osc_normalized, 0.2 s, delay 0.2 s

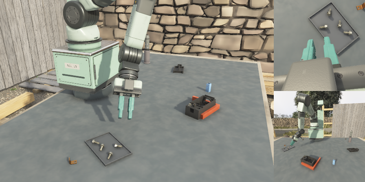R 326 -294 85, 18 -62 -76, -86 -47 18, 22. Camera 638 -919 476, -36 84 -40, 92 39 -1

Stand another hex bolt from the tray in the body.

[-0.089, -0.150, -0.077, -0.084, -0.140, -0.149, 0.54]
